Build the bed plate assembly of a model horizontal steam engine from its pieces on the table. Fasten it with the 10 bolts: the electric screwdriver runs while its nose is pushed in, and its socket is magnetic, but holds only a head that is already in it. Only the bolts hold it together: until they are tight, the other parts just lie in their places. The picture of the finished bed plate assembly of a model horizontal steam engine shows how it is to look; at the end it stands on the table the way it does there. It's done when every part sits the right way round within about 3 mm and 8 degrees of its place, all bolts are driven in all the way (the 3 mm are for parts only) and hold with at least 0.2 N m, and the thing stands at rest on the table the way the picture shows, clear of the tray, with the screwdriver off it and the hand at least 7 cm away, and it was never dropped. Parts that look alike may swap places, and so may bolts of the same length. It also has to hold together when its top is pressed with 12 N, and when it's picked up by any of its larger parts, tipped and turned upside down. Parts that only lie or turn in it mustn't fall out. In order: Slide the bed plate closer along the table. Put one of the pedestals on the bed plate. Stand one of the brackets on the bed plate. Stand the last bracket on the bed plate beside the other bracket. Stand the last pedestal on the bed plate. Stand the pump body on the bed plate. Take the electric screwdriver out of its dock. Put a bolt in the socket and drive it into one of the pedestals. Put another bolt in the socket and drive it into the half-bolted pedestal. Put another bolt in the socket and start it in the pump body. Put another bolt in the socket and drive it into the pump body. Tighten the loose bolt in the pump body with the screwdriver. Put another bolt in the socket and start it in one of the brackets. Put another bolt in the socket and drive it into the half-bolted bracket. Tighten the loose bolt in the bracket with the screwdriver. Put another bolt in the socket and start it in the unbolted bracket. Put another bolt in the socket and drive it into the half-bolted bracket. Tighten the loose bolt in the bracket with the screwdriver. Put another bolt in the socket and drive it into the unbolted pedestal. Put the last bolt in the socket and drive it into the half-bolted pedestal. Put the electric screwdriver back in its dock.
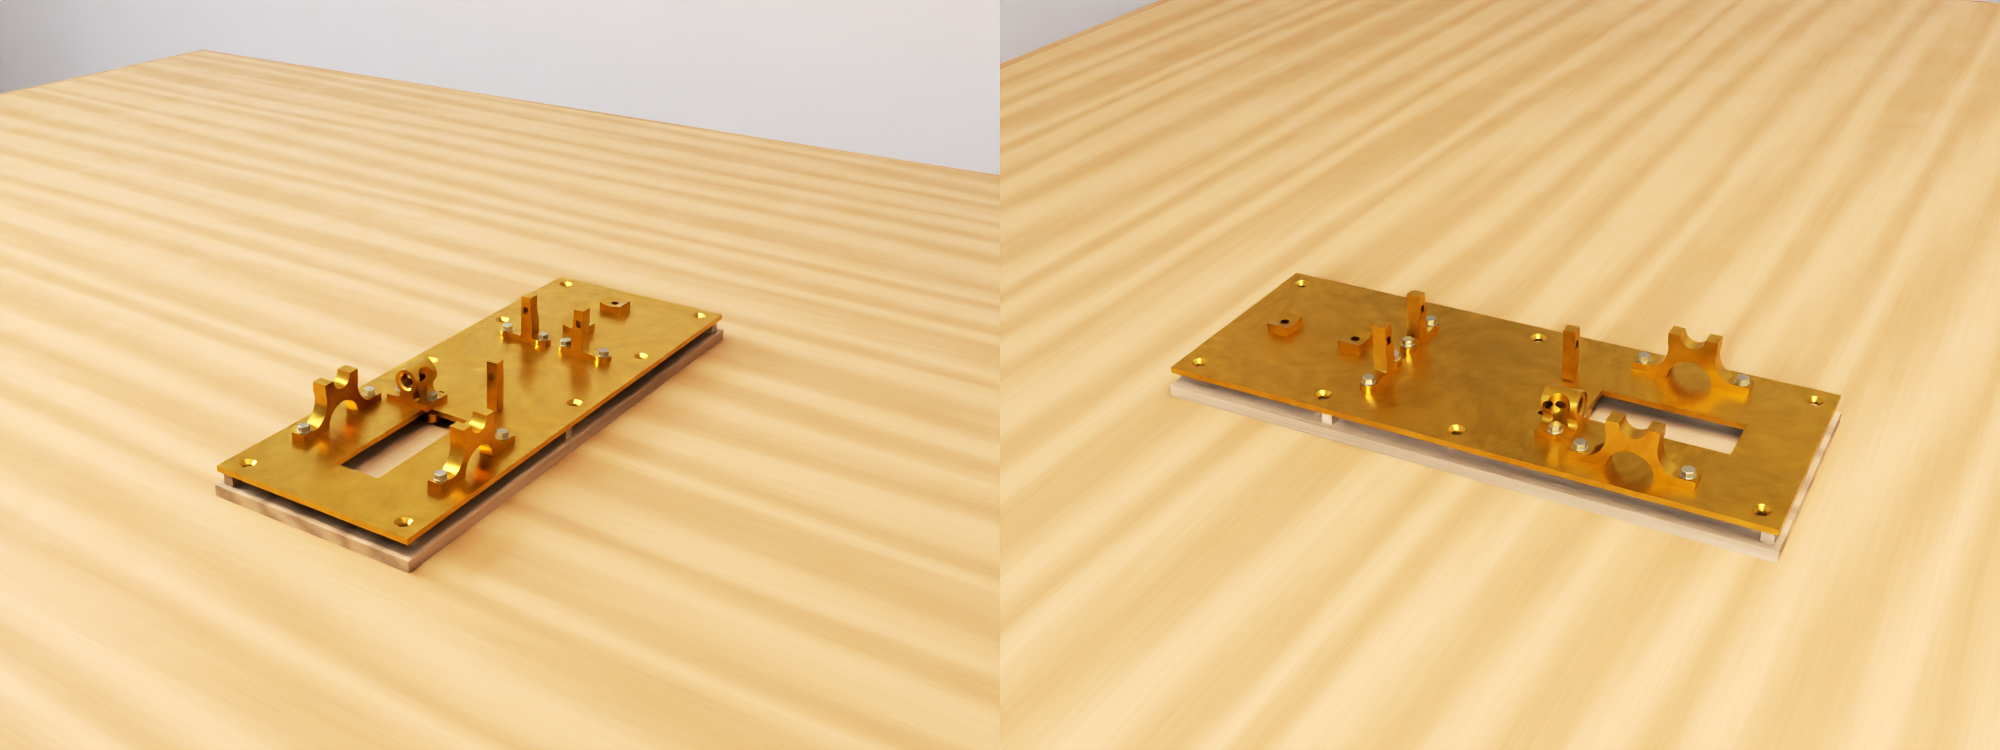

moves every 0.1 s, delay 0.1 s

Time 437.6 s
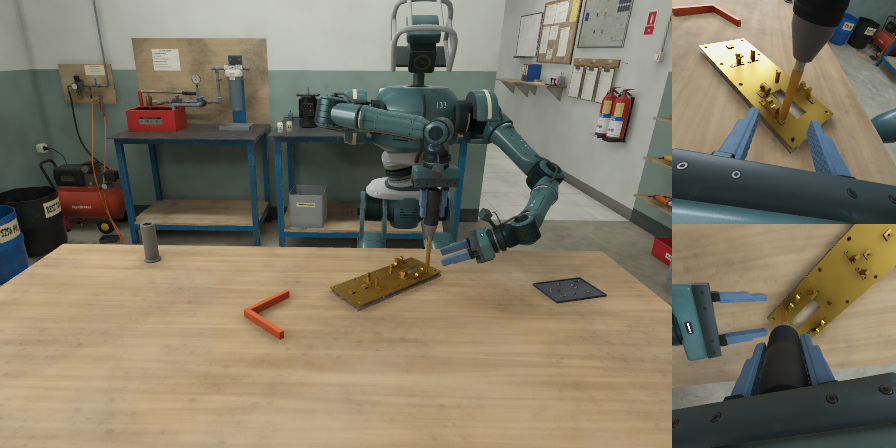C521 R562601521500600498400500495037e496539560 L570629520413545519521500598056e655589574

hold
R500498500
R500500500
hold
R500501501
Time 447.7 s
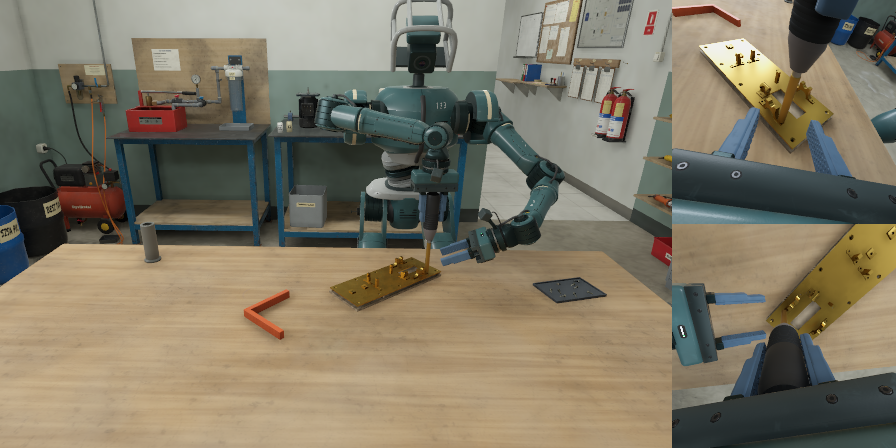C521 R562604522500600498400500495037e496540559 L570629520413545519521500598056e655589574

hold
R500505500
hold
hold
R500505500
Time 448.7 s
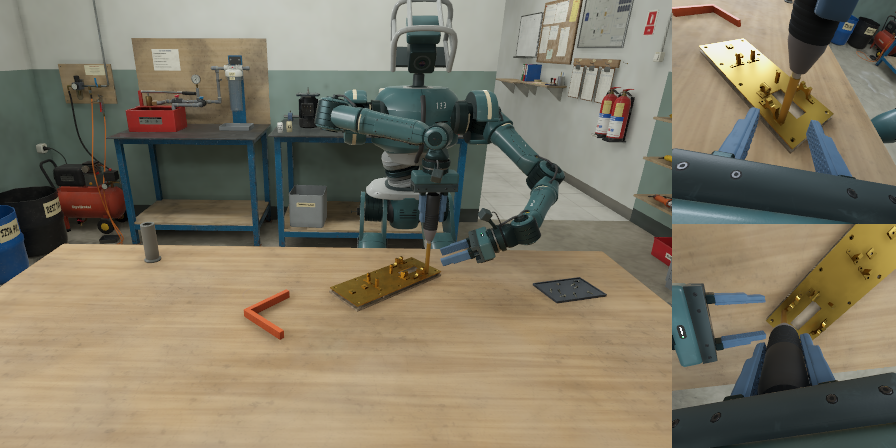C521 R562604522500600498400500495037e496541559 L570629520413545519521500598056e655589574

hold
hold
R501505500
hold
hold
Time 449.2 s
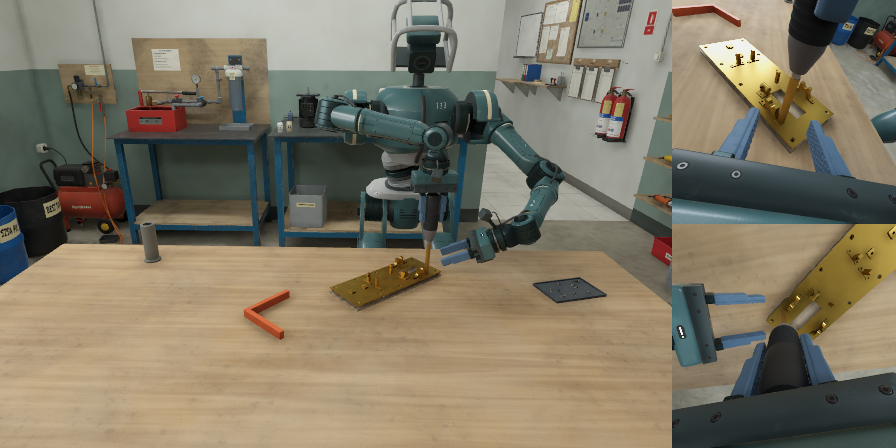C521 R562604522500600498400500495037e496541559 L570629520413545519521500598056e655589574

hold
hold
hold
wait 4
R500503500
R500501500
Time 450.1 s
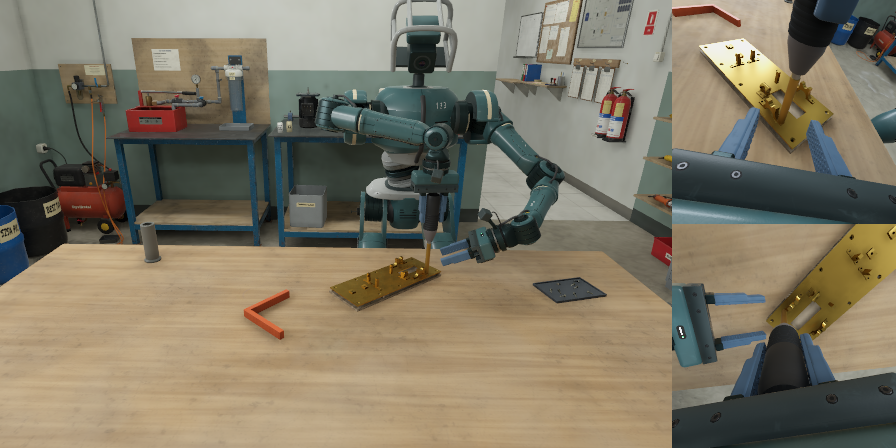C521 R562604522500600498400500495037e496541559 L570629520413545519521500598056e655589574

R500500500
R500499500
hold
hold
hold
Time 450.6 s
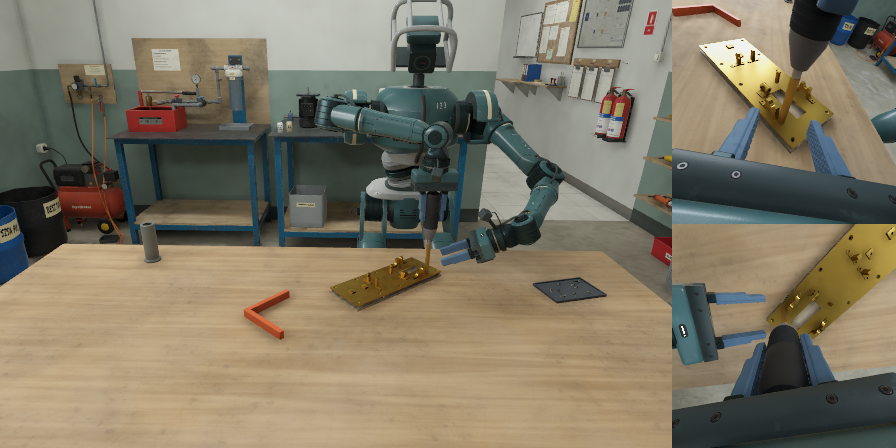C521 R562603521500600498400500495037e496540560 L570629520413545519521500598056e655589574

hold
hold
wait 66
R500500500 L500500500500499499496
R500493500 L502500499500496498500
R500483500 L505499498500492498500
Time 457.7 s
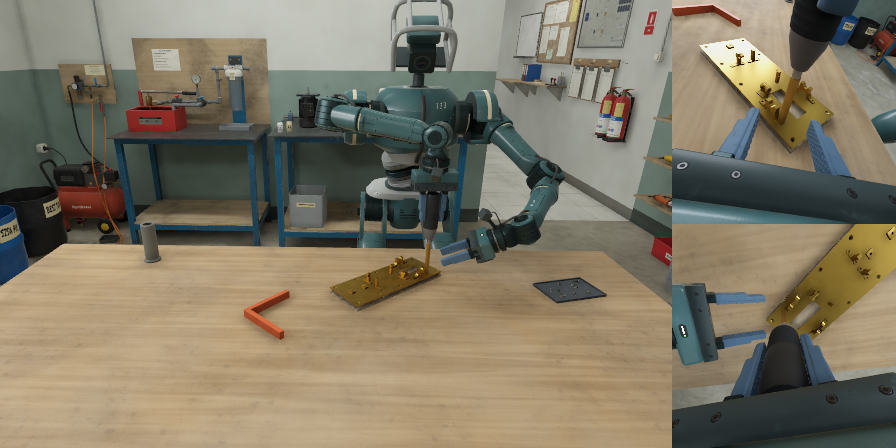C521 R562603522500600498400500495037e496540560 L570629520413546517519500598052e657589574

R500469500 L509499497500487496500e523492509
R500462501 L514498496501482494496
R500457500 L518497494501477492500
R501457500 L519497494501474491496
R506467502 L517497495501475493500
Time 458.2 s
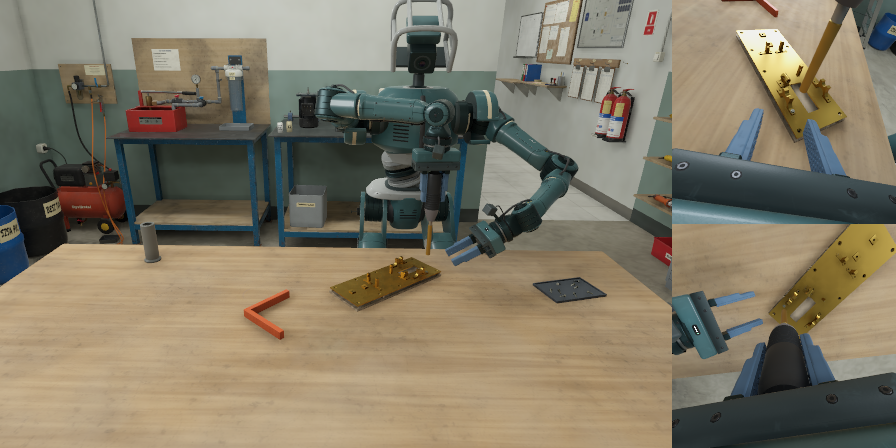C521 R562585521500600498400500495037e496531562 L577628517417555489486498599044e672581580

R511480505e510487502 L514498496502478494500
R513487506 L514499496503480494496
R511492505 L513499496503482495500e506476498
R509496504 L512499497504483496500e505493503
R508499504500501500500 L513499497504482495495e505508507
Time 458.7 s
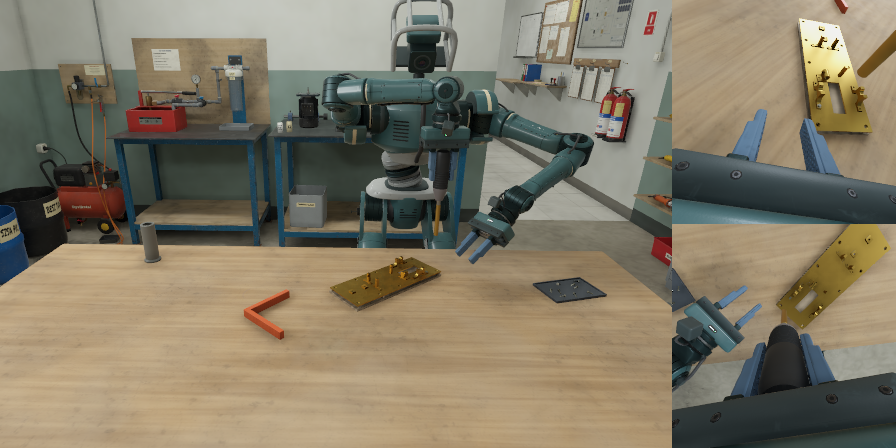C521 R567577524500600498400500495037e501527562 L585627516434565463450498586040e678568581

R506499503 L516499495504478494500
L519499493505474494496
L521498492507471494500
R500499500 L522499493508470495496
L521498493508470496500
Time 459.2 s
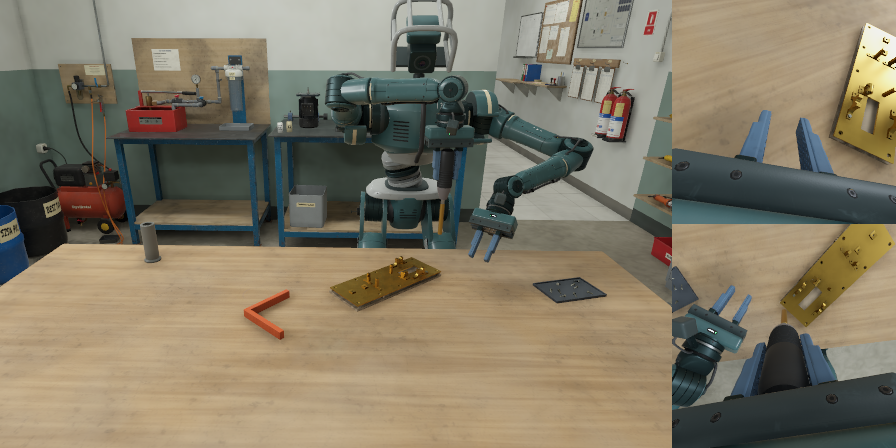C521 R569576525500600498400500496037e502527562 L595627513463576446416498554027e677574582

L520499492509470496496
L520500492509471497500
L521500493509471498496
L522501494510471500500e486497488
L520501494510471501495
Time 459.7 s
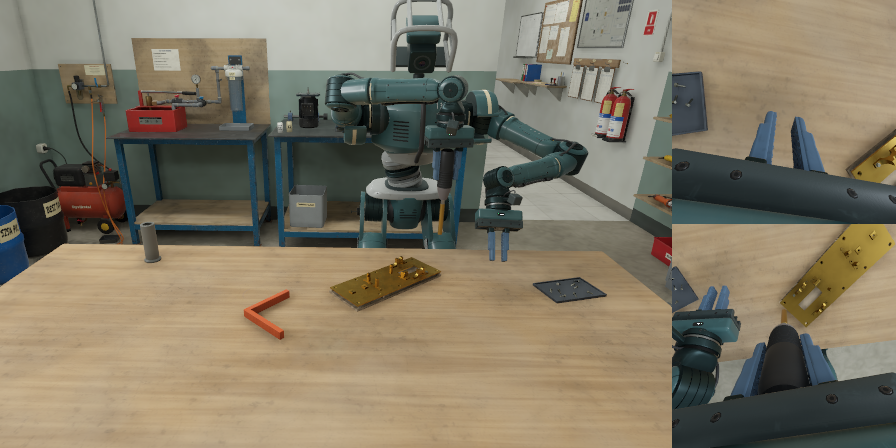C521 R570577525500600498400500496037e502527562 L606626509498586449400497500019e670574576

L520501494509471501500
L521501494509471502496
L521501493509471503500
L520502493508471504500
L519503494507471506500
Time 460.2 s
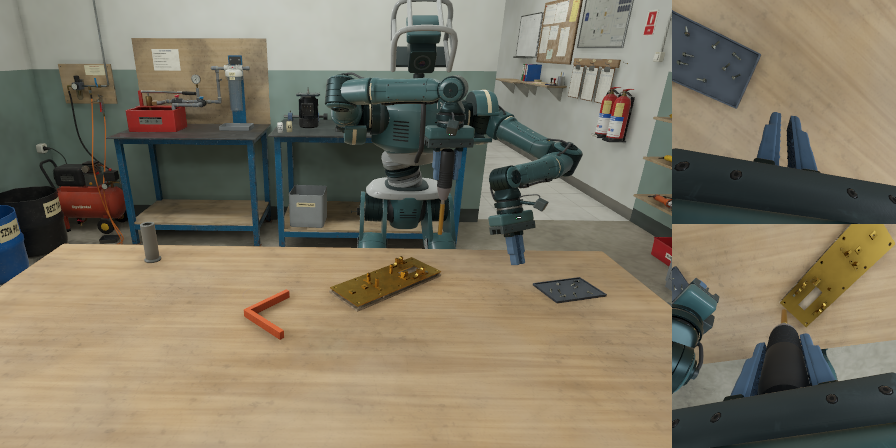C521 R570577525500600498400500496037e502527562 L617627506517594470415498447009e663574571

L521503495507471507500
L521504494506472507500
L521505493505471507500
L520506493504471508500
L518508493503472508500
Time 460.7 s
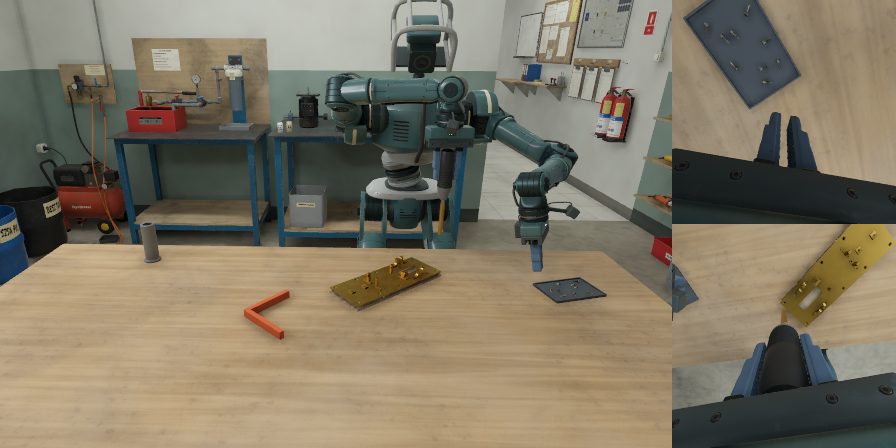C521 R570577525500600498400500496037e502527562 L628629502514599491458498409009e660575570

L519510494502472508500
L520512494501473509500
L519512495501476508500
L515512495501480506500
L509512496500487504500
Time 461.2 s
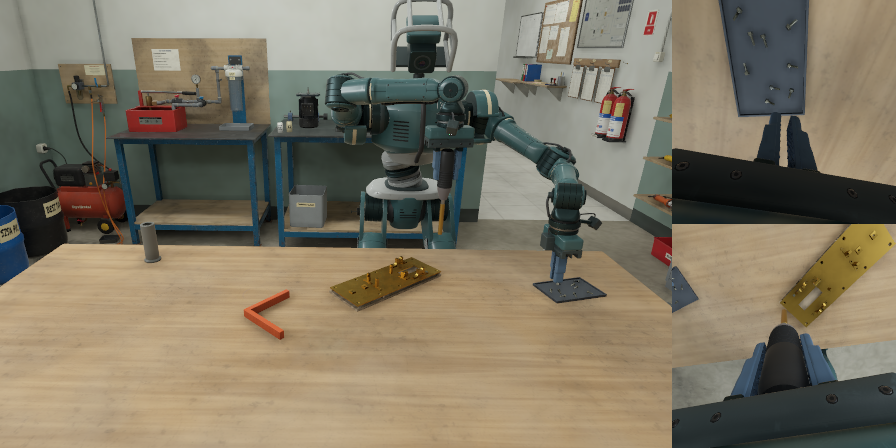C521 R570577525500600498400500496037e502527562 L638635499501600499507499400009e659577570

L505513498499494502500
L502510499
hold
hold
hold
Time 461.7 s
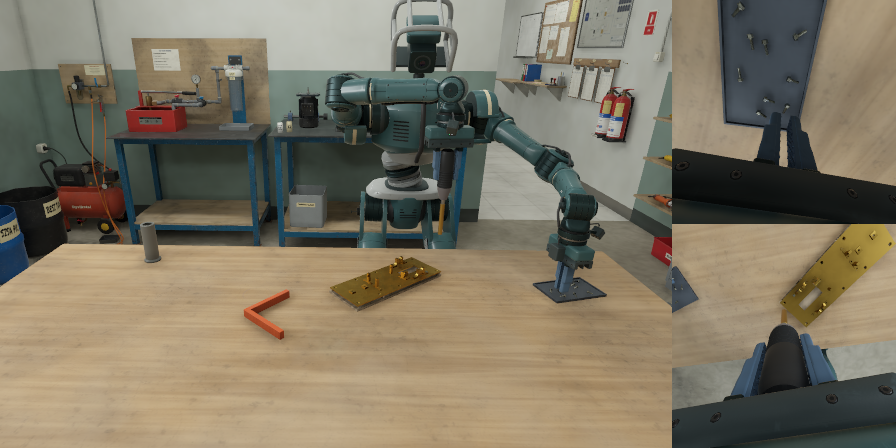C521 R570577525500600498400500496037e502527562 L640640497498600498515498401009e658579571

L500500500
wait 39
L500502500
L500507499
L500510500501501500500
L499510500
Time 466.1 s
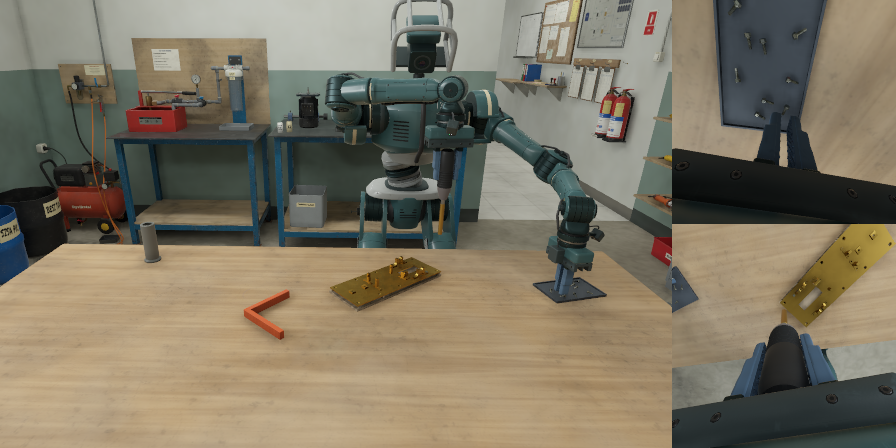C521 R570577525500600498400500496037e502527562 L640643497498600499515499401009e657580570

L499508500
L500506501
L500504501
hold
L500501500500500500497
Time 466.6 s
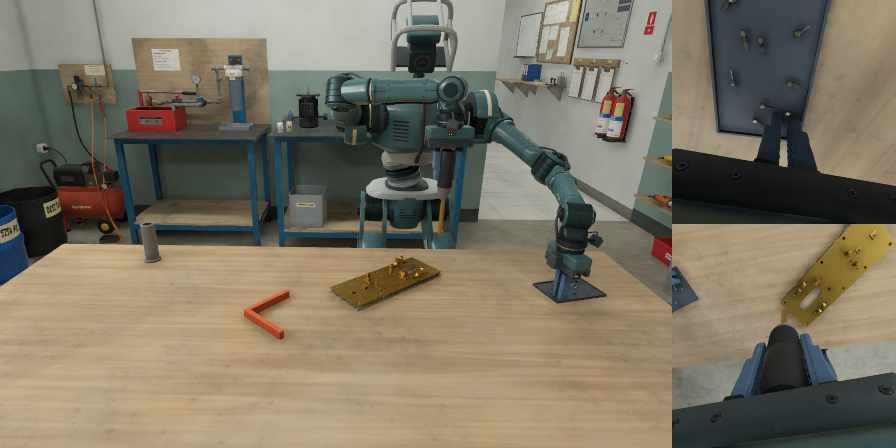C521 R570577525500600498400500496037e502527562 L640645497498600499514499401009e656581570

hold
L500501500500500500497
hold
hold
L500501501500500500497
hold
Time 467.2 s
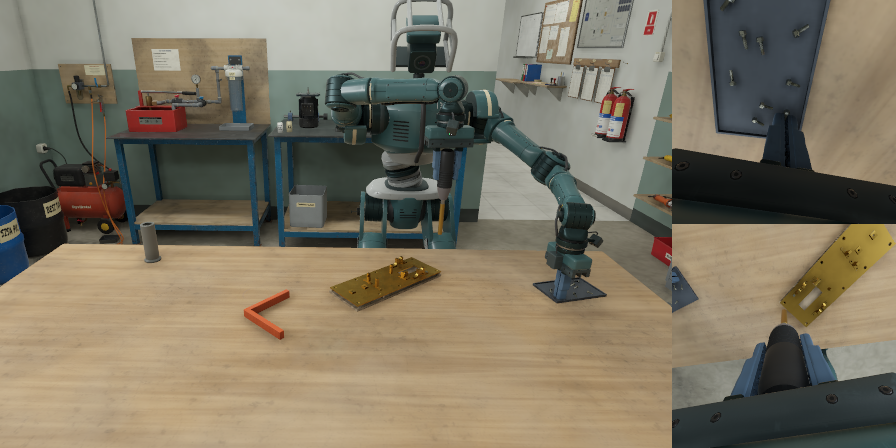C521 R569577525500600498400500496037e502527562 L640645497498600499514499401002e656581570

hold
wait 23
L500498500
L500490500500501500500
L498480501500504499500
L492475503499510496500
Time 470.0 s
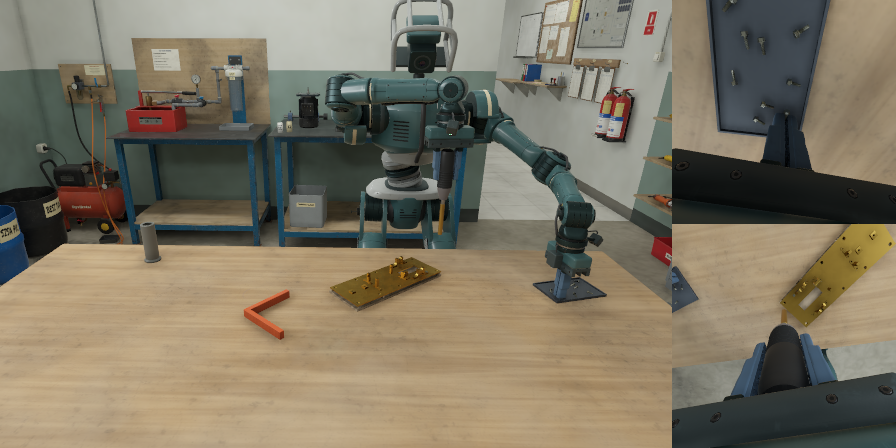C521 R570577525500600498400500496037e502527562 L640643498499600499513499401002e658579570

L487473505499517492500
L483473507499523490500
L482473507499526489500
L482477507498527489500
L482480507497528490500
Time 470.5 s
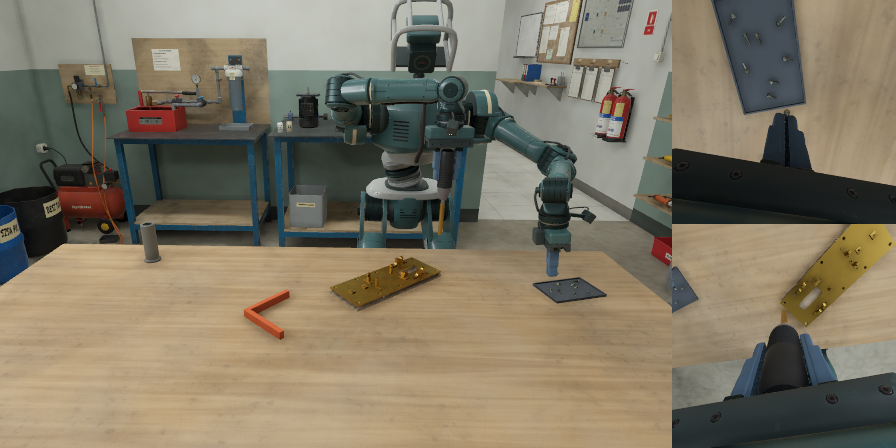C521 R570577525500600498400500496037e502527562 L632628501514599493474497404002e660574570

L482485509496528490500
L481489509494528491500
L481493508493528491500
L481495508492527492500
L481495508491527493500
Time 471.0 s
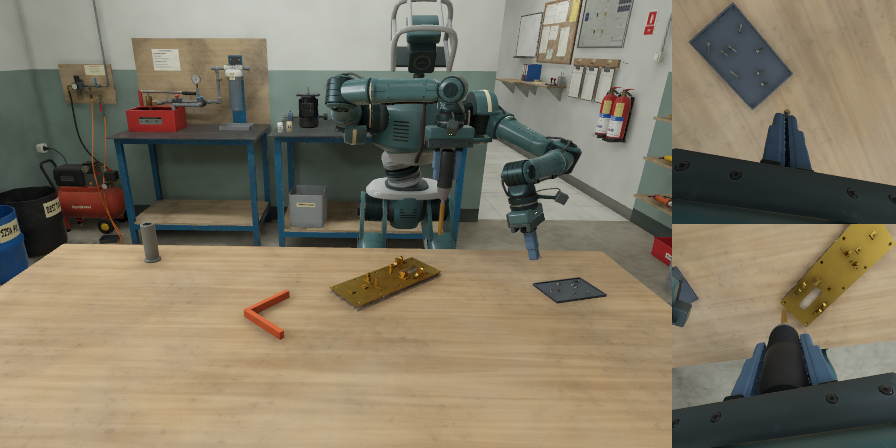C521 R570577525500600498400500496037e502527562 L622622505523593472427498431002e664572571

L481496508491528494500
L482497508490528495500
L482498508490528496500
L482498508490528498500e517498512
L481498508489527499500
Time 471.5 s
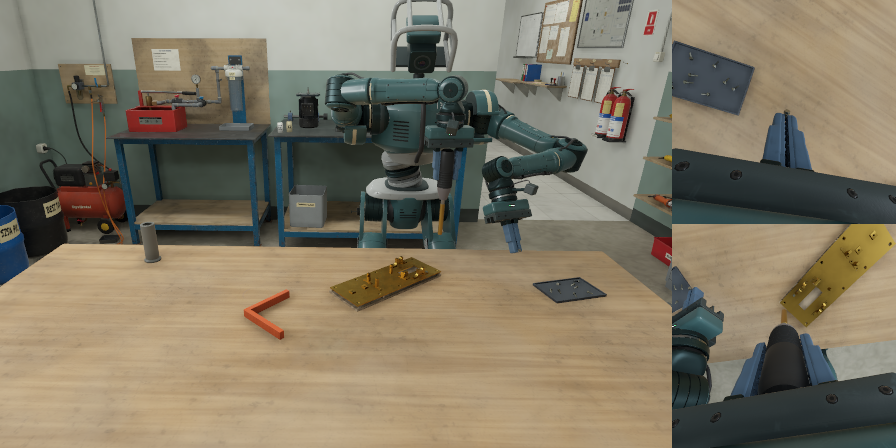C521 R570577525500600498400500496037e502527562 L613620509513584448404498474002e670572576

L480499508488528500500
L480500508488528501500
L481500507489528502500
L481501507490528503500e516497517
L481501507490528505500
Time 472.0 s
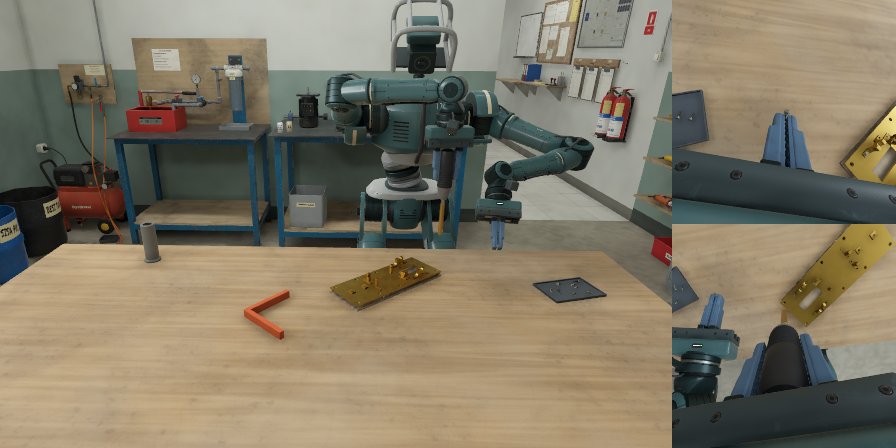C521 R570577525500600498400500496037e502527562 L601620514476570432405498532002e681572586

L482501507490528506500
L482502507491528507500
L482503508492527508500e504486500
L483502508493525509500
L485502507494523508500
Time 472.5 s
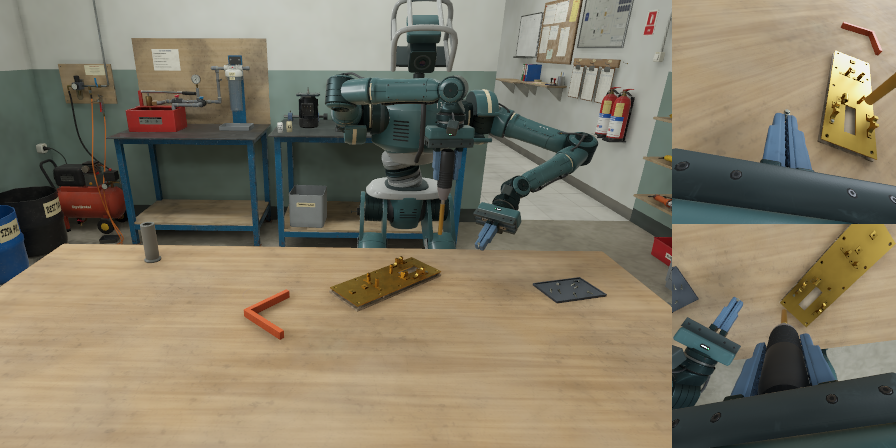C521 R570577525500600498400500496037e502527562 L591621518435553445435498576002e685566588

L484501505494524509500e479460470
Re499500500 L483500505495526510500
L483500508496528510500
L481500510497528511500
L480503510499527511500
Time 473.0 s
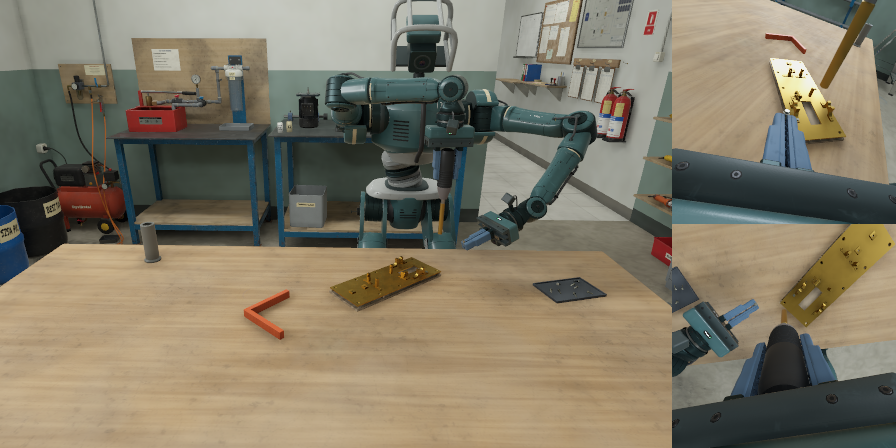C521 R569576525500600498400500496037e502527562 L582621521408534480478499598002e669553572

L481501508500526510500
L481500508500522509500
L481500508500517508500
L482500506499511505500
L485499504
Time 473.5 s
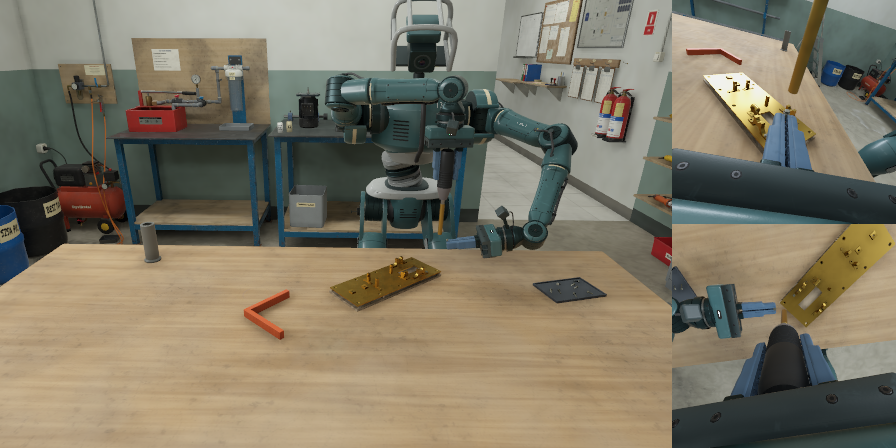C521 R570577525500600498400500496037e502527562 L571622525404518520520499598002e651562563

L490499503
hold
hold
hold
hold
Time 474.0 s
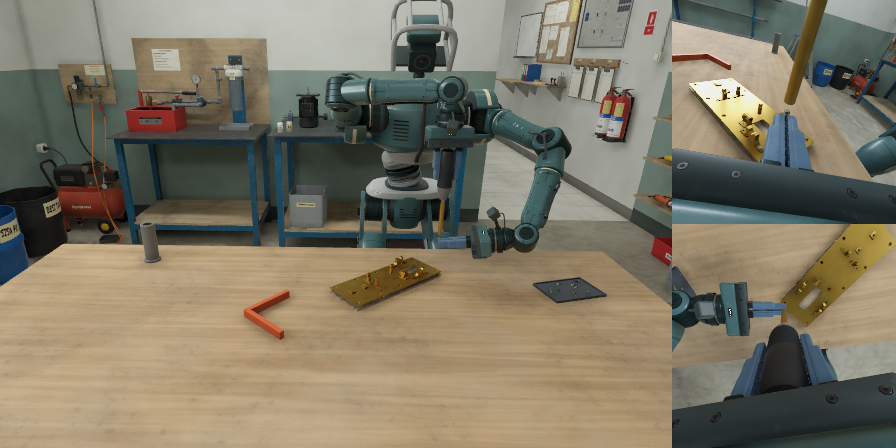C521 R570577525500600498400500496037e502527562 L568622526404517521521500598002e650562563

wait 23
L500497500
L500492499
L500490499
L500492500
L500495500
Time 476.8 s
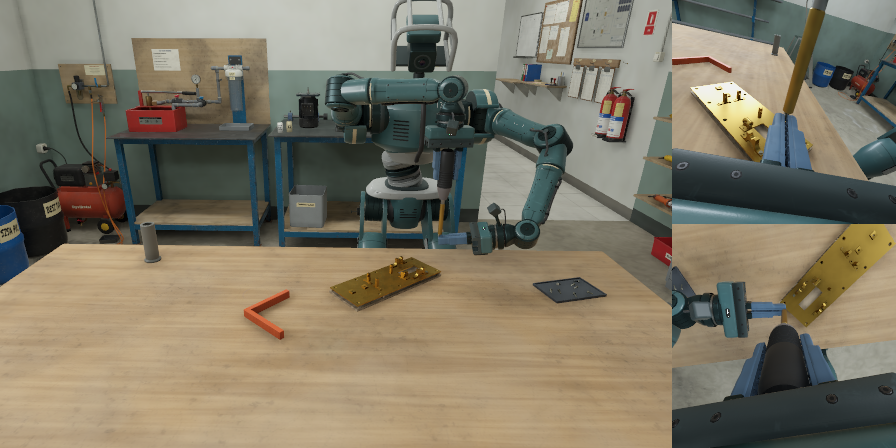C521 R570576525500600498400500496037e502527562 L568619526404518521521500598002e651560563

L500494499
L500493500501500503500
L499493500501500505500
L499494500501500507500
L499495500502500509500
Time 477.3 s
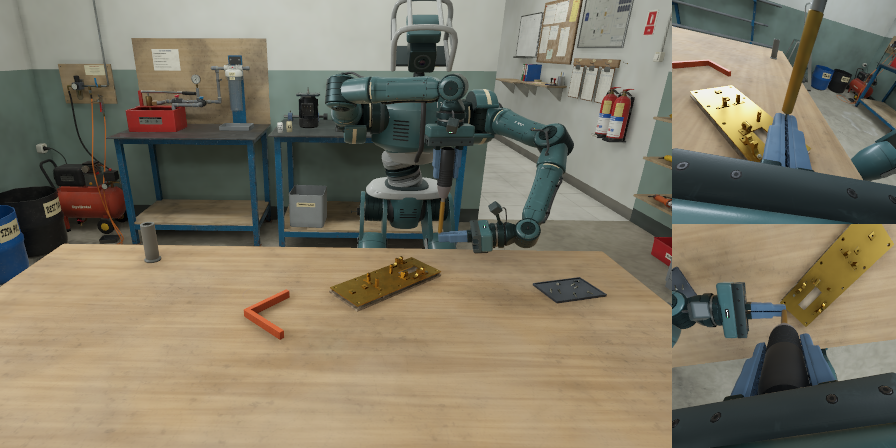C521 R569575525500600498400500496037e503527562 L568617526403513521521500598001e651561563

L499496500502500510500
L498497501502500510500
L498498500501500507500
hold
L500498501500500499500
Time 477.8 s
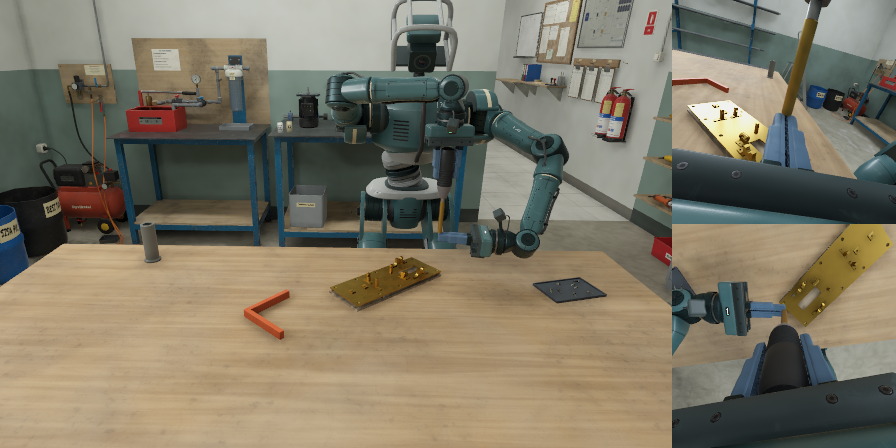C521 R569576525500600498400500496037e503527562 L567616526402500521521500598001e650567564

L500498501499500496500
L500500500499500495500
L500501500499500496500
L501502500500500497500
L501503501500500499500
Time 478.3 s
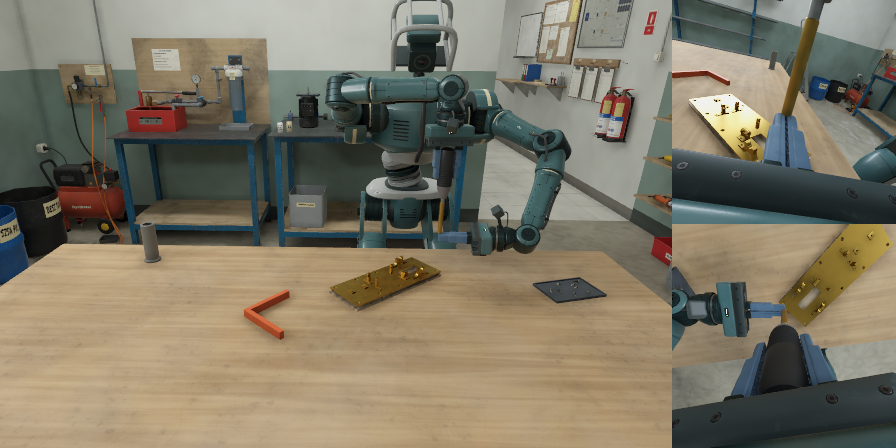C521 R569576525500600498400500496037e503527562 L568617526403508521521500598001e651563563

hold
hold
hold
hold
hold
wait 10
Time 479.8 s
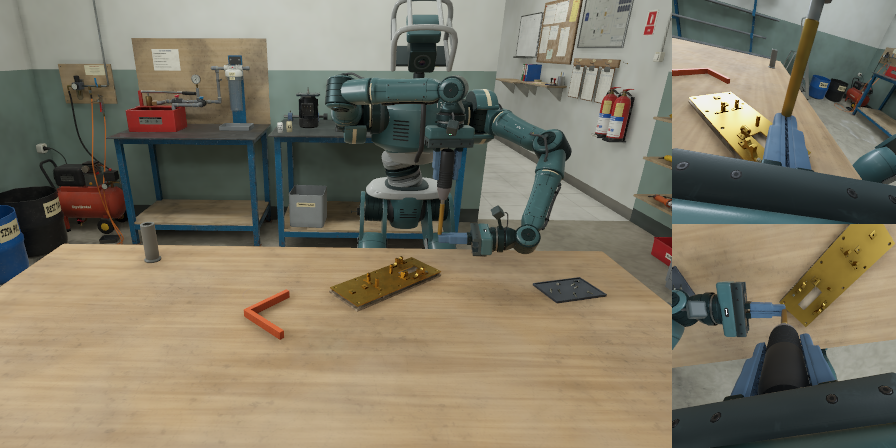C521 R569577525500600499400500496037e502527562 L568618526403508521521500598001e651564563

hold
hold
hold
hold
hold
hold
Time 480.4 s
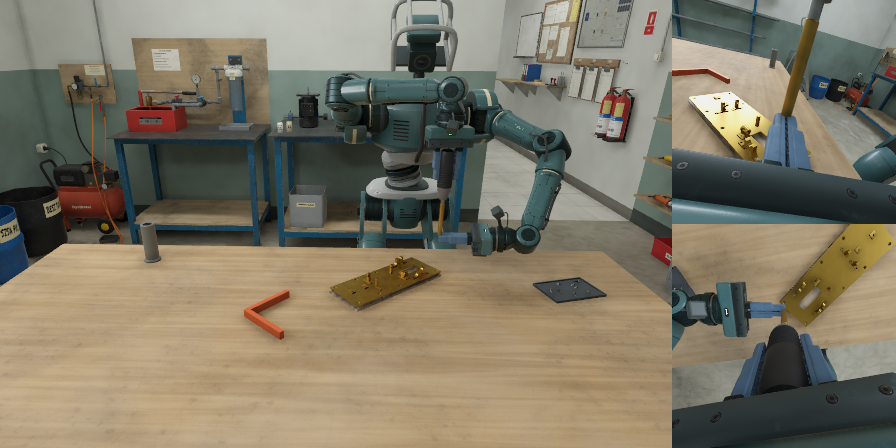C521 R569577525500600499400500496037e502527562 L568618526403508521521500598001e651564563

hold
hold
hold
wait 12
R500499500499500499500
hold
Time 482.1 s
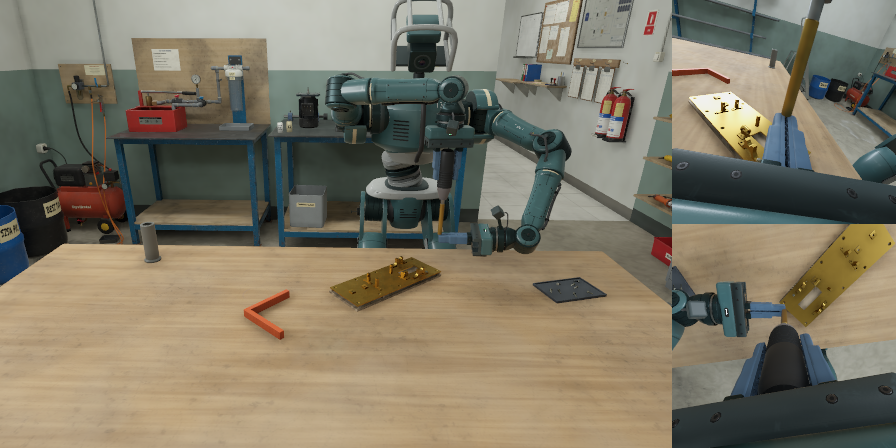C521 R569577525500600498400500496037e502527562 L568618526403508521521500598002e651564563

hold
hold
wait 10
L499501500500500500514
L499501500500500500510
hold
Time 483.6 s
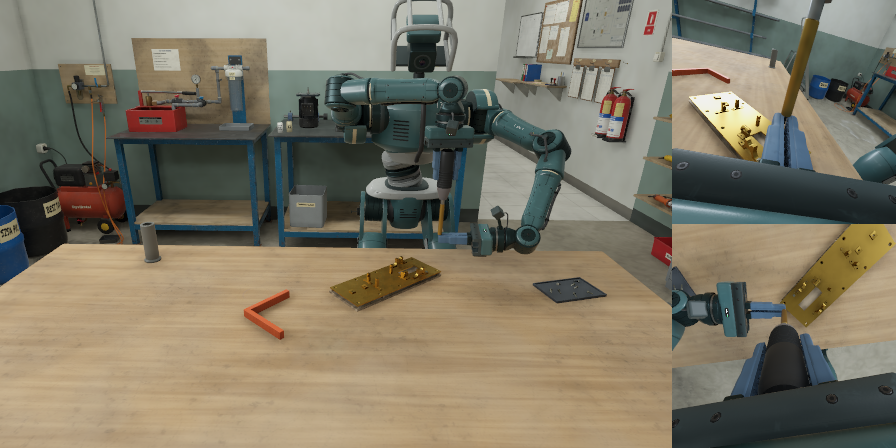C521 R570577525501600498400501496037e502527562 L568618526403508521521500598012e651564563

hold
R499494500 L503501497500500499505
R497487499 L508502491499500497500
R487486493 L513504484499500496514
R474493485 L517506478499500494500
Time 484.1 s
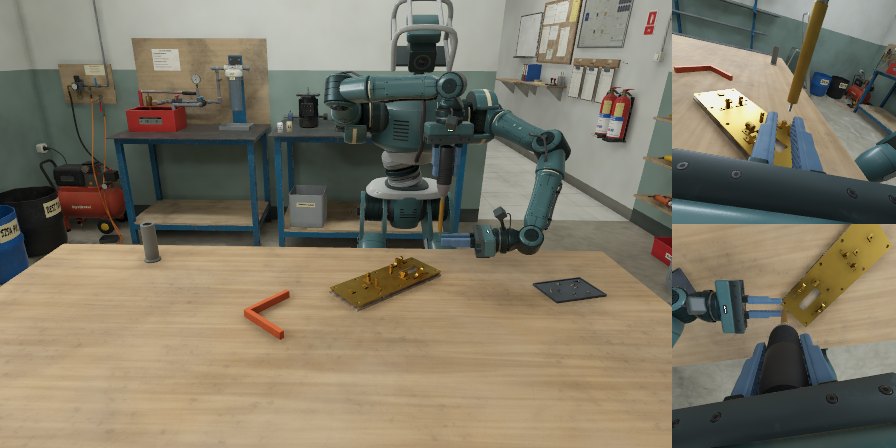C521 R567573523501600498400501496037e501526562 L571619522403512521521500598025e649564563

R466500480501500500500 L516512472498500490523
R466503479 L511517468497500486500
R475508484 L496518476497500484521
R487515491 L477517492497500486500
R496519497 L467514504497499489500
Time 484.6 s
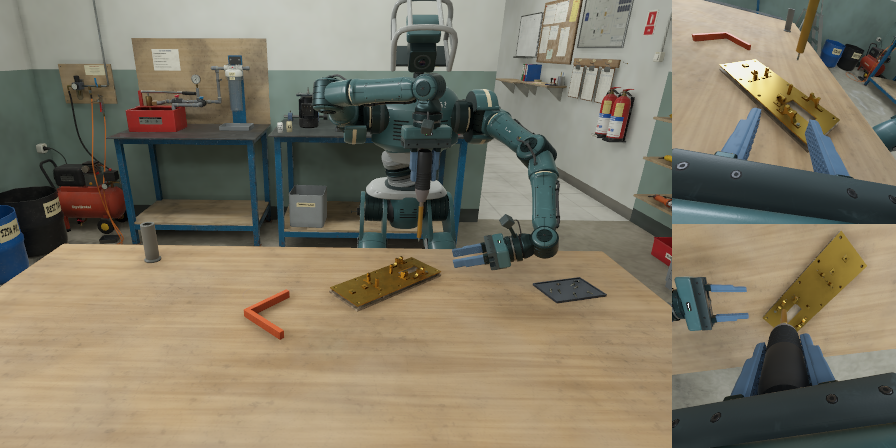C521 R553577514501600499400501496037e493530563 L571627510409535521522499598056e637566560

R499519500 L470509508498499492500
R500518501 L477505507499500494500
R499519501 L483503505499500496500
R500518499e499506499 L489501503
R501518499 L496500501
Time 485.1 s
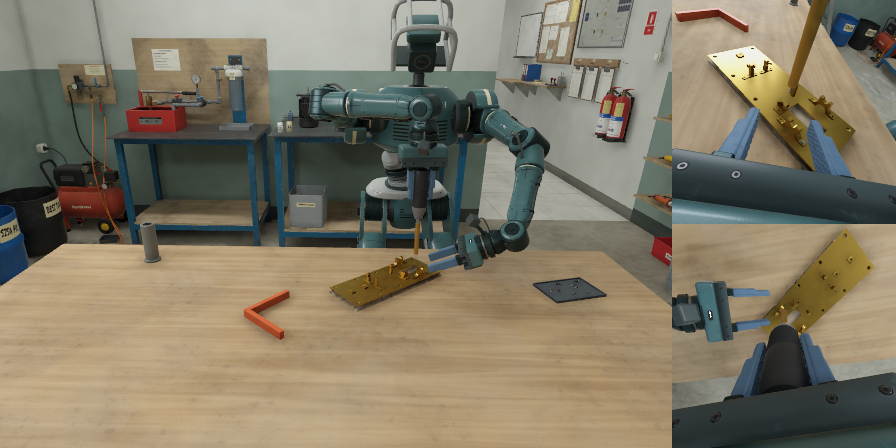C521 R552588514501600498400501496037e491535562 L559630513413545519521499598056e633562559

R502518500
R500518501
R499517500
R499515499
R500509499
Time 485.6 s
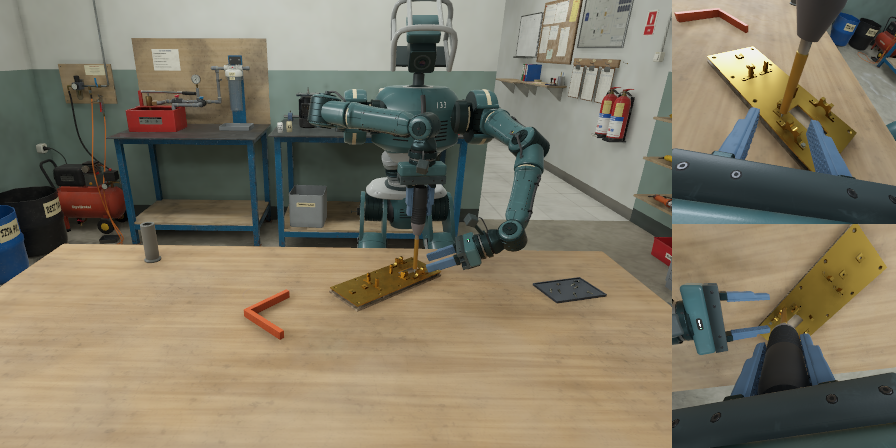C521 R552598514501600499400501496037e491539561 L559630513413545519521499598056e633562559

R500503500
hold
hold
hold
hold
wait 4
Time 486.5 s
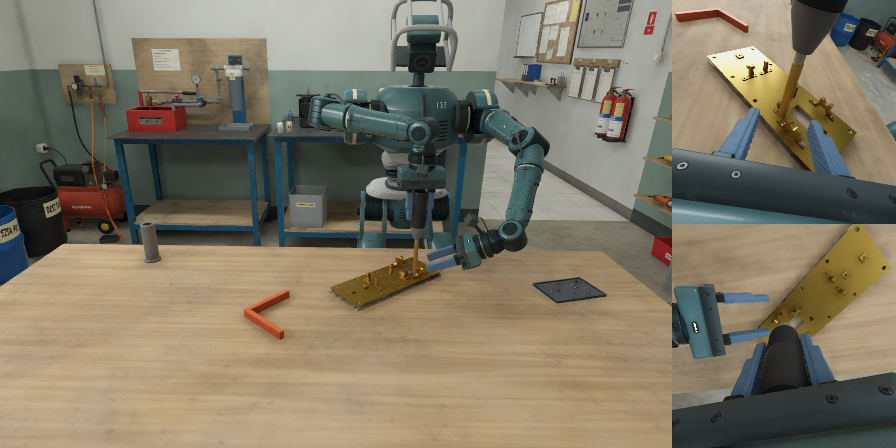C521 R552600514501600498400501496037e491540561 L559630513413545519521499598056e633562559

hold
hold
hold
hold
hold
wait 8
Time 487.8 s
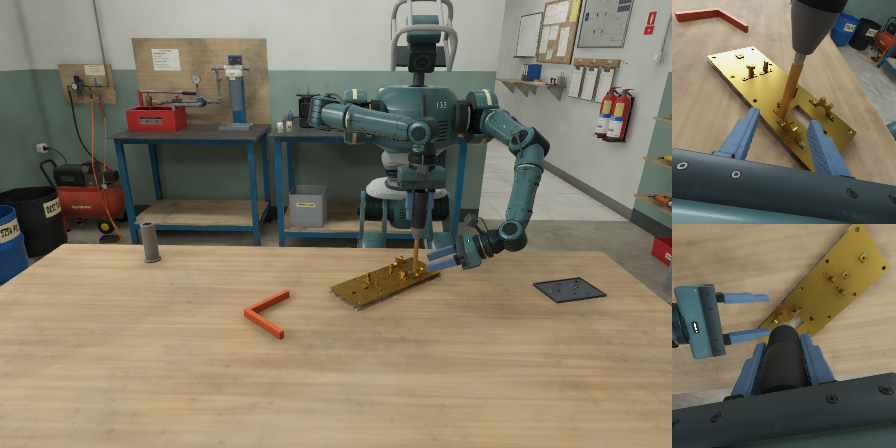C521 R552600514501600499400501496037e491540561 L559630513413545519521499598056e633562559

hold
hold
hold
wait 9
R500499501
hold
